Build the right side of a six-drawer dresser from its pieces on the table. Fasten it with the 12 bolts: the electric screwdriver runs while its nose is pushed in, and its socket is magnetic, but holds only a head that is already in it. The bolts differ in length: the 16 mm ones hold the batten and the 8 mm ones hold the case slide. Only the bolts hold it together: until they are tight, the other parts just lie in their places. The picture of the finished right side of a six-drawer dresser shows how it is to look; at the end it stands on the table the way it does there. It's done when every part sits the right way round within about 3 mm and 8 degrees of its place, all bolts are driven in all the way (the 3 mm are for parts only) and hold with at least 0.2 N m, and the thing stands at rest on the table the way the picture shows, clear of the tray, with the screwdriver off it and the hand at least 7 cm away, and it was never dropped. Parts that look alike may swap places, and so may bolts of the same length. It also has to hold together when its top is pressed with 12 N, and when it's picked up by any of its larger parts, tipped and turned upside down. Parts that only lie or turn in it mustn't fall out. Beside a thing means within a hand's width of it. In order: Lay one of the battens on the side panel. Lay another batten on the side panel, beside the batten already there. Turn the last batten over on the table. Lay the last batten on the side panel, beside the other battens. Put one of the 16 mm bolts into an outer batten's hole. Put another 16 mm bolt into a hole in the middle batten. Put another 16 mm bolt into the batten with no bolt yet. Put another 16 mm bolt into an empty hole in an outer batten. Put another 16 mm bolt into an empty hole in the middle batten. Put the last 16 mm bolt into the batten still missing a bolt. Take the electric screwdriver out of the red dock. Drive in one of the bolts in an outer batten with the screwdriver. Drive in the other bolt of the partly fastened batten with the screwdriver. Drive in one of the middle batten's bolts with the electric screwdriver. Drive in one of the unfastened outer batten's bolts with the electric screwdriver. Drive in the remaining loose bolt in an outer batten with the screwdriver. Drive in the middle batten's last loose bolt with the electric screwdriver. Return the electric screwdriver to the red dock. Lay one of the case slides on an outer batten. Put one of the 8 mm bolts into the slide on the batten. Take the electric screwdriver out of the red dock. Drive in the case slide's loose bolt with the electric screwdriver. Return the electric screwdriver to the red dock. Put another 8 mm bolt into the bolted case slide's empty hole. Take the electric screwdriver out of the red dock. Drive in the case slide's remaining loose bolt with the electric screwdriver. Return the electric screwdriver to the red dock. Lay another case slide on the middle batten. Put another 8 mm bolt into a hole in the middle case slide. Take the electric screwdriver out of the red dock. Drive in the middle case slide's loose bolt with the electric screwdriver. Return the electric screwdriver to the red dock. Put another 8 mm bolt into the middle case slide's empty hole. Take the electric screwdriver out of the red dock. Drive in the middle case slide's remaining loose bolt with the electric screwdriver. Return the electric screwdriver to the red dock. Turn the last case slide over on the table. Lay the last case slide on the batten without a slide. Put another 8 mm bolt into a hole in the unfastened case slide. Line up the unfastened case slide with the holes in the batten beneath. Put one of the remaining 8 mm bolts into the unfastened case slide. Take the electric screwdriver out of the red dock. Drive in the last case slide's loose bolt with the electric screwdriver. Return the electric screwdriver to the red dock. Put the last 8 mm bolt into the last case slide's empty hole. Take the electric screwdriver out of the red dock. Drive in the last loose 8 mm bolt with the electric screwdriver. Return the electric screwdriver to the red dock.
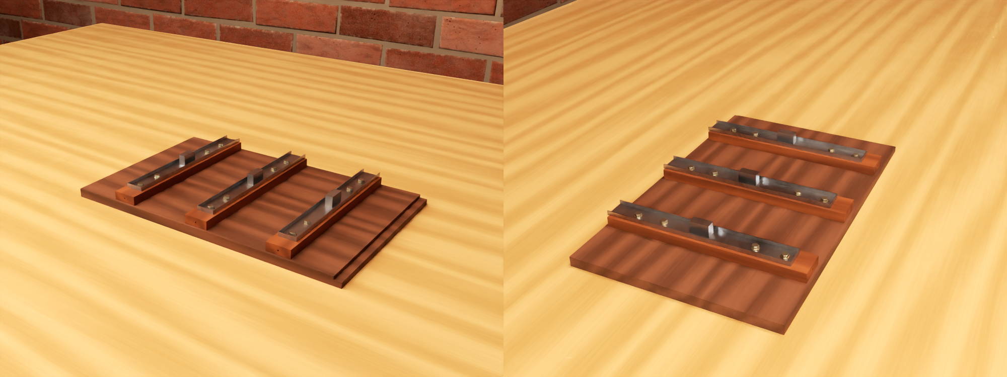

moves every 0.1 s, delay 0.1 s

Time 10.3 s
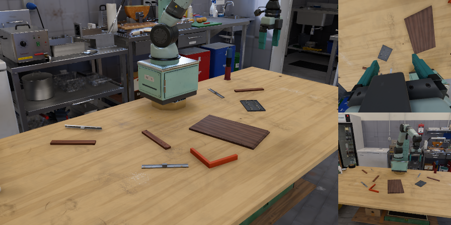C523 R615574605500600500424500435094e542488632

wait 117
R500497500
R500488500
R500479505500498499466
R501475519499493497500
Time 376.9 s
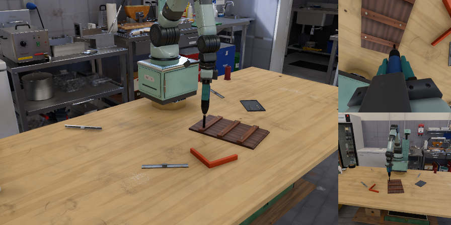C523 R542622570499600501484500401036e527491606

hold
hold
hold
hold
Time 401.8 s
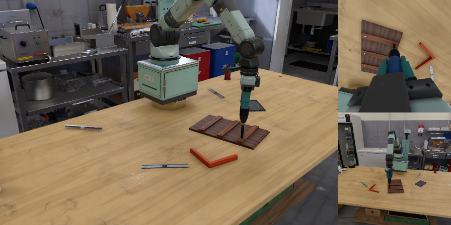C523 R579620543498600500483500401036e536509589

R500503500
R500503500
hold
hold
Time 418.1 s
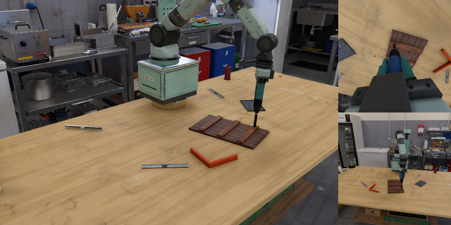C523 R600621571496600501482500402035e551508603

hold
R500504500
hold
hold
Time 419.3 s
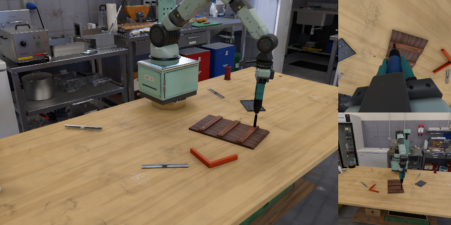C523 R600621571496600501482500402035e551508603

R500503500
hold
hold
hold
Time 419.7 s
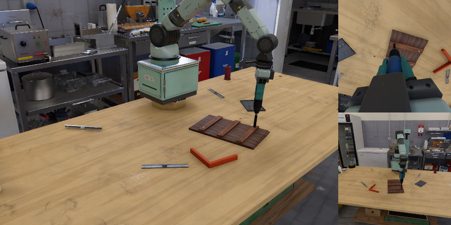C523 R600621571495600501482500402035e551508603

hold
R499503500
hold
R500503500
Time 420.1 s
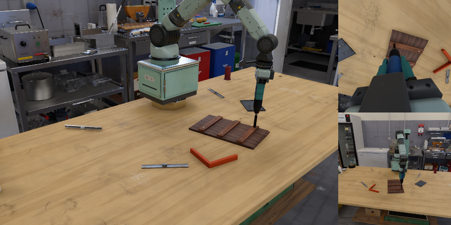C523 R600621571496600501482500402035e551508603

hold
hold
hold
R499504500
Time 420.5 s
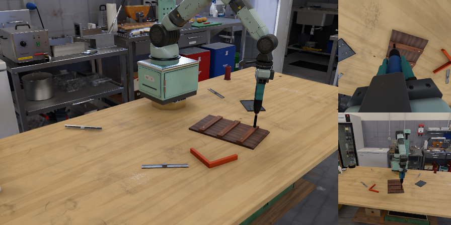C523 R600621571495600501482500402035e551508603

hold
R500503500
R500502500500501500500
R500503500
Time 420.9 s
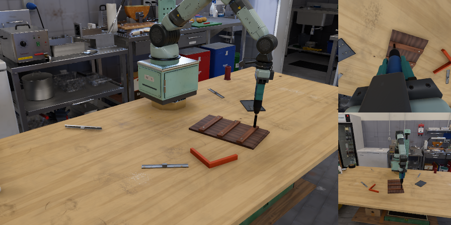C523 R600622571496600501482500402035e551508603

hold
hold
hold
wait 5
R497502502499500498500
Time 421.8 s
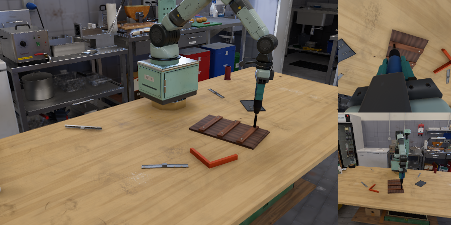C523 R600622571496600501482500402035e551508603

R492501504497500495500
R487502508494500491500
R483503512492500488500
R481506514491500487500
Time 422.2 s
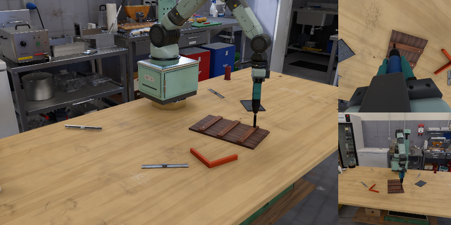C523 R596622573507600493482495402035e546501607

R481506514491501488500
R483506512492500490500
R486506509494500493500
R491503505497500496500
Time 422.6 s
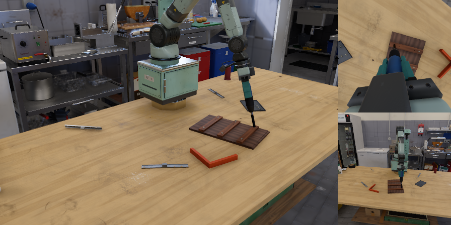C523 R590623579527594479480484403035e544495614

R496498502
R499497500
hold
hold
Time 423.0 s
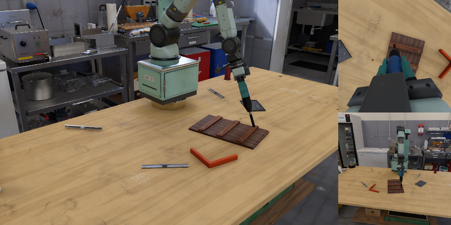C523 R588623579528593478479484404035e543495614

R500499500
hold
R500497500
R501491499502500502500
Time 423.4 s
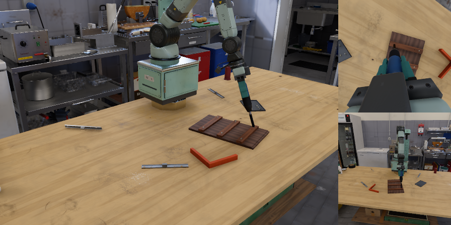C523 R588623580528593478479484404035e543495615

R502485499504500506500
R500483502507500510500
R496485505509501512500
R494489506509501513500
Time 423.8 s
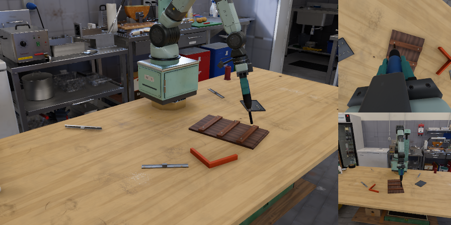C523 R588617580517598486480489402035e539493613

R494495507509500512500
R493499505508500510500
R494501505507500508500
R495504505504500505500
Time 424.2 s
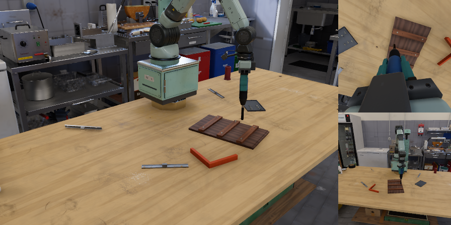C523 R585616582500600498481498402035e540495610

R496504505
R497503504
R499500501
hold
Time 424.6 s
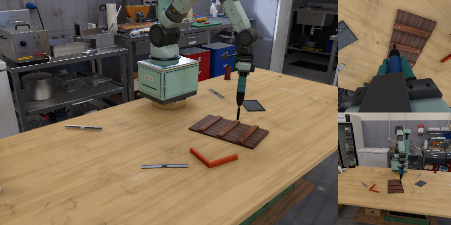C523 R583617584497600501481500402035e541495610

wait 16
R499499500
R498499501
R498499501
R498499500
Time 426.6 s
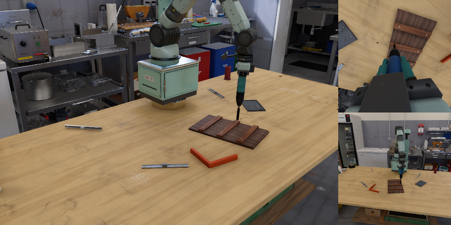C523 R583617584497600501481500402035e540495610

R498500500
R498500501
R498499501
R498499500
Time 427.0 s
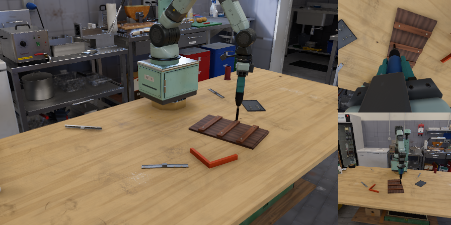C523 R582618584497600501481500402035e540495610

R497499500
hold
R499499500
R500500500
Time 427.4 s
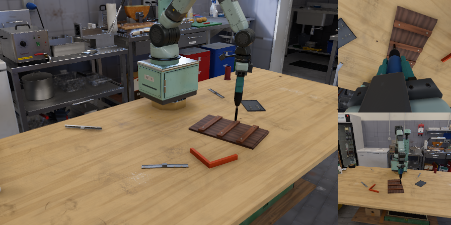C523 R581618585497600501481500402035e540495610

hold
R500500500
R500500500
R500501500
